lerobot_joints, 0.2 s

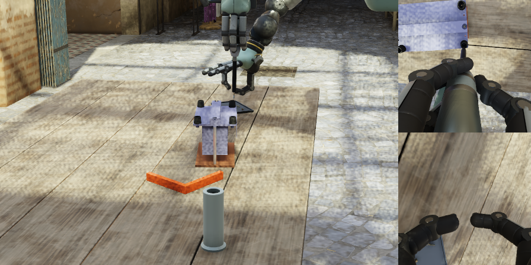R joints 56 77 -96 103 -21 -1 73, 496 -354 91, 41 38 -83, 71 44 55, 12, tips 0 -16 128, 23 103 129, 0 14 131, -23 102 129. L joints 111 -4 -112 98 -65 18 -79, 443 -78 284, 1 2 -100, 0 -100 -2, 24, tips 0 18 144, 23 0 145, 0 -24 146, -23 3 143. Torso joints 830. Camera 193 1647 568, 19 -94 -29, -98 -20 -1
{"right_j1.pos": 56.3, "right_j2.pos": 76.6, "right_j3.pos": -95.8, "right_j4.pos": 102.7, "right_j5.pos": -21.4, "right_j6.pos": -1.3, "right_j7.pos": 73.0, "right_grip.pos": 9, "right_thumb_x.pos": 0.0, "right_thumb_y.pos": -15.5, "right_thumb_z.pos": 128.4, "right_index_x.pos": 23.0, "right_index_y.pos": 102.6, "right_index_z.pos": 129.1, "right_middle_x.pos": 0.0, "right_middle_y.pos": 14.0, "right_middle_z.pos": 130.8, "right_ring_x.pos": -23.0, "right_ring_y.pos": 102.4, "right_ring_z.pos": 129.0, "left_j1.pos": 111.4, "left_j2.pos": -3.5, "left_j3.pos": -112.0, "left_j4.pos": 97.8, "left_j5.pos": -65.0, "left_j6.pos": 17.7, "left_j7.pos": -78.9, "left_grip.pos": 19, "left_thumb_x.pos": 0.0, "left_thumb_y.pos": 17.9, "left_thumb_z.pos": 144.2, "left_index_x.pos": 23.0, "left_index_y.pos": 0.4, "left_index_z.pos": 145.0, "left_middle_x.pos": 0.0, "left_middle_y.pos": -23.8, "left_middle_z.pos": 146.3, "left_ring_x.pos": -23.0, "left_ring_y.pos": 2.8, "left_ring_z.pos": 143.4, "t1.pos": 829.8}

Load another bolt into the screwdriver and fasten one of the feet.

{"right_j1.pos": 62.5, "right_j2.pos": 71.0, "right_j3.pos": -96.3, "right_j4.pos": 94.8, "right_j5.pos": -37.4, "right_j6.pos": -2.2, "right_j7.pos": 58.1, "right_grip.pos": 9, "right_thumb_x.pos": 0.0, "right_thumb_y.pos": -15.4, "right_thumb_z.pos": 128.5, "right_index_x.pos": 23.0, "right_index_y.pos": 102.5, "right_index_z.pos": 129.8, "right_middle_x.pos": 0.0, "right_middle_y.pos": 14.0, "right_middle_z.pos": 130.7, "right_ring_x.pos": -23.0, "right_ring_y.pos": 102.4, "right_ring_z.pos": 128.9, "left_j1.pos": 111.5, "left_j2.pos": -3.5, "left_j3.pos": -112.0, "left_j4.pos": 97.8, "left_j5.pos": -65.0, "left_j6.pos": 17.8, "left_j7.pos": -78.9, "left_grip.pos": 8, "left_thumb_x.pos": 0.0, "left_thumb_y.pos": 0.0, "left_thumb_z.pos": 136.7, "left_index_x.pos": 23.0, "left_index_y.pos": 1.0, "left_index_z.pos": 144.8, "left_middle_x.pos": 0.0, "left_middle_y.pos": 2.1, "left_middle_z.pos": 135.5, "left_ring_x.pos": -23.0, "left_ring_y.pos": 3.3, "left_ring_z.pos": 142.9, "t1.pos": 829.9}
